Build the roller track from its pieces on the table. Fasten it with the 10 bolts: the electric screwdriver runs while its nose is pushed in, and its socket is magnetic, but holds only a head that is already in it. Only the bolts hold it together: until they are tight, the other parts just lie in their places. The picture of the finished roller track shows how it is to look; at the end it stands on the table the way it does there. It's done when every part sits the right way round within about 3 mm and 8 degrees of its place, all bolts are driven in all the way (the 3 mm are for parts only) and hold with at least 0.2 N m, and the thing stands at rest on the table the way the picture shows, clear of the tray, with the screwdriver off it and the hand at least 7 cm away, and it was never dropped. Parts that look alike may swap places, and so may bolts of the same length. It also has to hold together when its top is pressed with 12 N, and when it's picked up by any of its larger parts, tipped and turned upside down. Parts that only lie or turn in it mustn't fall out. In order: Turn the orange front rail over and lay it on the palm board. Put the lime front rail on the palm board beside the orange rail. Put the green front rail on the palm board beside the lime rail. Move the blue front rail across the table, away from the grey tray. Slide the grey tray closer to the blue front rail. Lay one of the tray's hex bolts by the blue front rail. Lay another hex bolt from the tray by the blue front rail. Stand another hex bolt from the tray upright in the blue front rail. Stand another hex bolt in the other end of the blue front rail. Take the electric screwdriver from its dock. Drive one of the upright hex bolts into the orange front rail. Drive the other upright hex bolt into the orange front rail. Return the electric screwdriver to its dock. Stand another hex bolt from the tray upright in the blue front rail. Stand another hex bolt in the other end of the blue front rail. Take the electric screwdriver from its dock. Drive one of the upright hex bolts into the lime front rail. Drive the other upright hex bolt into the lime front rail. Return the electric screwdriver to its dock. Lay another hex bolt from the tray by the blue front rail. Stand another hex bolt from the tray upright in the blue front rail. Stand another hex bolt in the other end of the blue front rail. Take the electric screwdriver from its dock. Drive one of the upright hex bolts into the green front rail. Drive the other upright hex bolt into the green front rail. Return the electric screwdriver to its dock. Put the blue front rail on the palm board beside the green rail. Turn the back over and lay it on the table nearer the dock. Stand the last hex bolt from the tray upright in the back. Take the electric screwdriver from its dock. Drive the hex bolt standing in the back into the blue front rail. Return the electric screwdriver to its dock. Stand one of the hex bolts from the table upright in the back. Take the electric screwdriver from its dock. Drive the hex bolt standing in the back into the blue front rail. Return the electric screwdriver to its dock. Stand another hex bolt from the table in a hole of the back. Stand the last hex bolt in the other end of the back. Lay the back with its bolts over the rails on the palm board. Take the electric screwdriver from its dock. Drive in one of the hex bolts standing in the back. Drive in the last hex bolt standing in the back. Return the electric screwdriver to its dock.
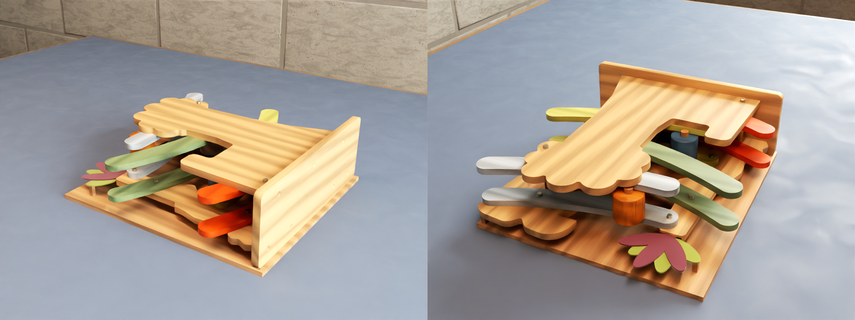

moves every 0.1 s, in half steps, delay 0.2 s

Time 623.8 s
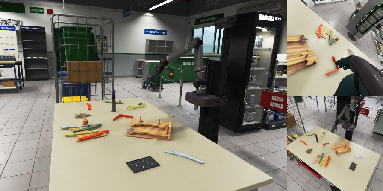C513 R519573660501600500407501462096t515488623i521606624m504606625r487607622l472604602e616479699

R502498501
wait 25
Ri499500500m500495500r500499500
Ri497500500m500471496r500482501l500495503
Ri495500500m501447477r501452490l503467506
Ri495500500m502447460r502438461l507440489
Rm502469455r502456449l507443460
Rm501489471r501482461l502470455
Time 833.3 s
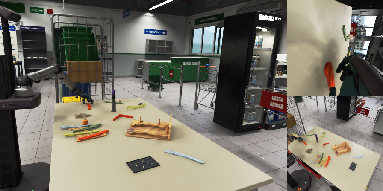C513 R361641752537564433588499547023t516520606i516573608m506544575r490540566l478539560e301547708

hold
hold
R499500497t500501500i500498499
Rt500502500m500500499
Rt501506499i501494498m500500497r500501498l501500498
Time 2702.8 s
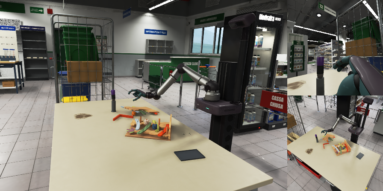C513 R472605711416545469446439558070t515504624i523589625m506589625r490540566l479539559e590536714

R444480501462520485500
R442482500462520482500
R440482496462520482500
R437486494463520483500
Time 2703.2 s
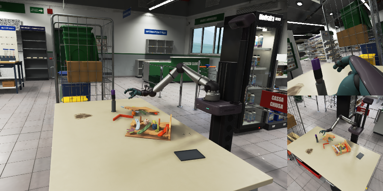C513 R462602712416545468449460576070t515505624i523589625m506589625r490540566l479539560e585535710

R433492492465520484500
R430494490467518485500
R437498490470516487500
R447500489475512491500
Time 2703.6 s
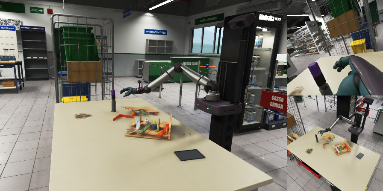C513 R451601711417546467456483588070t515505624i523589625m506589625r490540566l479539560e577534700

R464502493483508493500
R477502495491506496500
hold
hold
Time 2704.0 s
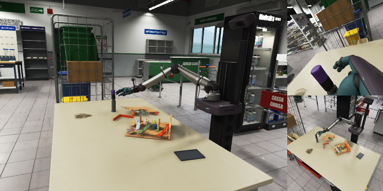C513 R441601710418545466461499592070t515505624i523589625m506589625r490540566l479539560e571536692

hold
R503496499500500500500
hold
hold
R503498499
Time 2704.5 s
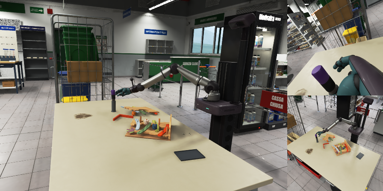C513 R440601709418545466462500593070t515505624i523589625m506589625r490540566l479539560e570536690

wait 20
R498498499
R493498496
R482498491499500497500
R473496487498500496500
R465494484498500496500
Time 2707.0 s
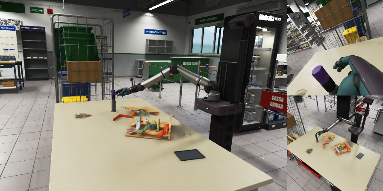C513 R440601709418546466462500593070t515505624i523589625m506589625r490540566l479539560e569536689

R461496484498500496500
R461498484
R461496484497502498500
R467496485
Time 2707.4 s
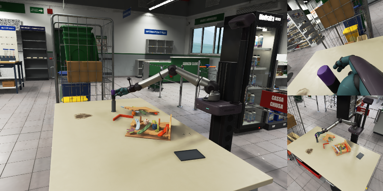C513 R433601707419547465462503592070t515505624i523589625m506589625r490540566l479539560e563541679

R474494485498500499500
R486494488
hold
hold
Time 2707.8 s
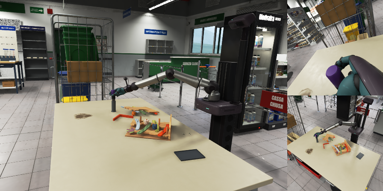C513 R427601705419548465462504592070t515505624i523589625m506589625r490540566l479539560e558547670

Rt500501500i500498500m500499500
Rt500512500i500488500m500488500
R499496497500500500500
Rt500501500i500499500m500499500
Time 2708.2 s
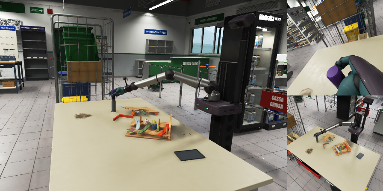C513 R427601705419548465462504593068t515505624i523588625m506588625r490540565l479539560e558547669

Rt500505499i500497500m500498499r500500499l500500499
Rt500510499i500494500m500496499r500500497l500500497
R502496497t500514498i500491499m500492498l501500497
Rt500512498i500493499m500493499r500500497
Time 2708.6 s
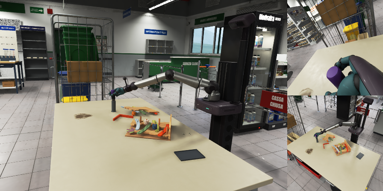C513 R427601705420548465462505593051t515514624i523580625m506581625r490540564l479539559e558547669

Rt500495501i500503500m500501501r500500502l500500502
Rl500500502
Rr500501504
Rr500500504l500500501
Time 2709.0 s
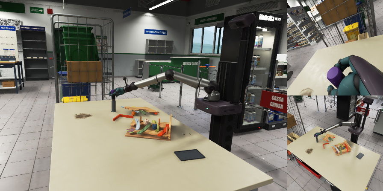C513 R427601704420548465462505592033t515525623i523572625m506574624r490540562l479539557e558547669

Rt500502500i500500501m500499500r500500504l500500501
Rt500506500i500496500m500495500r500500502
hold
Rt500505500i500494500m500495500
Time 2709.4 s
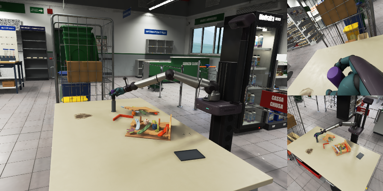C513 R427601704420548465462505593043t515518625i523577626m506576625r490540565l479539559e558547669

Ri500496500m500496500
Ri500499500m500499500r500500501
Rt500507498i500498499m500497499r500500499l500500499
Rt500512497i500496499m500495498r500500497l500500497
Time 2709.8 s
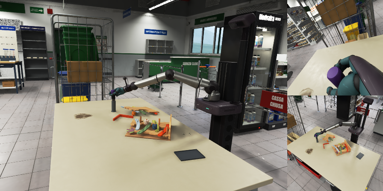C513 R427601704420548465462505593032t515524625i523571625m506571625r490540565l479539559e558547669

Rt501512497i500495499m500494498l501500497
Ri500496499r500500497
Rt500506499i500497500m500497500r500500497l501501498
Rt500505499i500498500l500500498
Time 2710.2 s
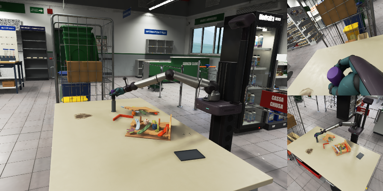C513 R427601704420548465462505592017t516533622i523567624m506565623r490540562l479539557e558547669

Rt500505499i500498500m500498500r500501497l500500498
Rt500505499i500497500m500497500l500500498
Rt500505499r500501497l500501498
R503498499t500505499i500498500m500498500l500501498
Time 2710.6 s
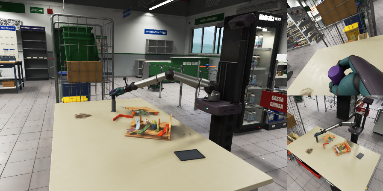C513 R427601704420548465462504592012t516537622i523564624m506562623r490541559l479539554e558547669

Rt500506499i500498500m500498500r500501498l500501498
Ri500498500
Ri500498500m500498500l500501499
Rt500507498i499498499m500498499
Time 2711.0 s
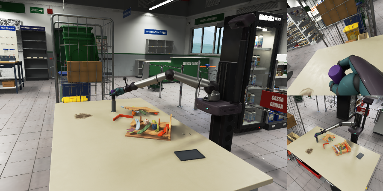C513 R427601704420548465462504592007t516538622i523561624m506559624r490543557l479541552e558547669

Ri499498499m500497499
hold
Ri500499500
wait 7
R502496501
R502486501
R502472501
R503450502
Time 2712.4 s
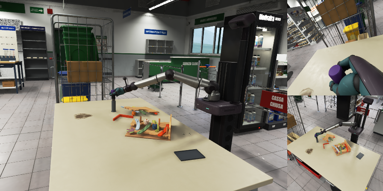C513 R427601704420548465462505592005t516538622i523558623m506558623r490543557l478541551e558547669

R506430499i500499500
R507422500t501505499i500498500m500497499
R507418500
R506418499
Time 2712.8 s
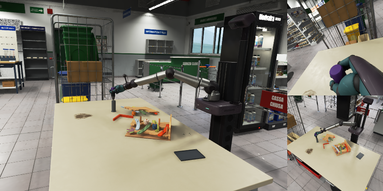C513 R427591704419547465462504592004t515540622i523559624m506558624r490543557l478541551e559542667

R502416497t501506499i500497499m500496499
R502420497
R501428498i500496499
R501444498t501507498m499496498
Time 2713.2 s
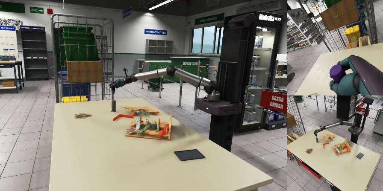C513 R427579704419548465462505592004t515539623i523559624m507558624r490543557l478541551e560538664

R502460497
R504478498t502508497
hold
hold
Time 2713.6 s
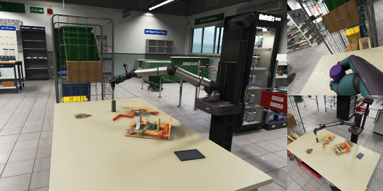C513 R426570704419548465462505592003t515540623i523558624m506558624r490543556l478541551e561536662

Rt501507498i499496499m500496498
hold
hold
Rt502507498
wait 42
R508490498501498498500
R513482499501496496500
R528470501498490492500
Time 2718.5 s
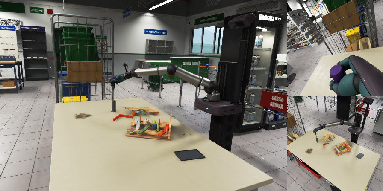C513 R426570704419548465462505592003t516540623i523558624m506557624r490543556l478541551e561535663

R548462503493484488500
R574454503490478486500
R595454501489472483500
R612460497490468486500
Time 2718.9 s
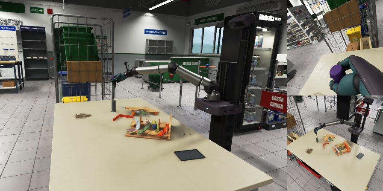C513 R430567704423550460458507591003t516540623i523558624m506557624r490543556l478541551e563530665

R622472496490468489500e583408545
R626482497491470492500
R628490498492470495500
R633498499491472499500
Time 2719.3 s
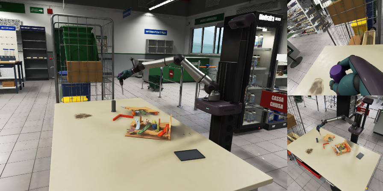C513 R450561704436553444443517580003t516540623i523558624m506557624r490543556l478541551e580510674

R637504499492472502500
R639510500492474504500t501506498
R634516500495476508500
R630522499495476511500
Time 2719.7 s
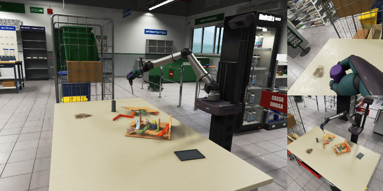C513 R473560703446550432431521570003t516540623i523558624m506557624r490543556l478541551e596499682

R630528499497476515500
R630530499498476518500
R630534502497478522500i499495498
R630538502500478526500
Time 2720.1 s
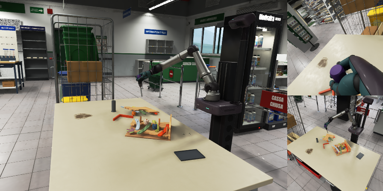C513 R495564702453545424421517559003t516540622i523558624m506557624r490543556l478541551e609495687

R629544501501478527500i499496499
R623552499503480528500
R618560496505482529500
R606566495504484527500
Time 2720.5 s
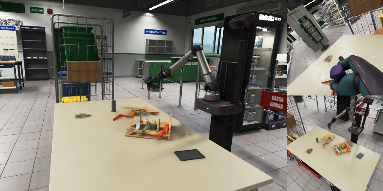C513 R517571702456538419413504549002t516540622i523558624m506557624r490543556l478541551e618495693

R592568498503488521500
R570564498503492514500
R549558499
R527548499
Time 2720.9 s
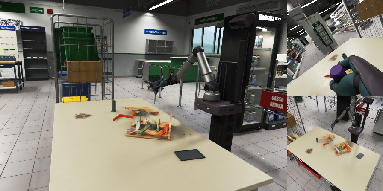C513 R534582701458534416410490541002t516540622i522558624m506557624r490543556l478541551e621500702

R516540498
R506530499500498500500
R503520499
R500510500
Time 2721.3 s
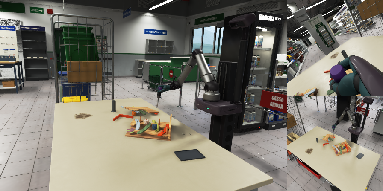C513 R539591701458534416409488540002t516540622i522558624m506557624r490543556l478541551e620504707

hold
hold
hold
hold
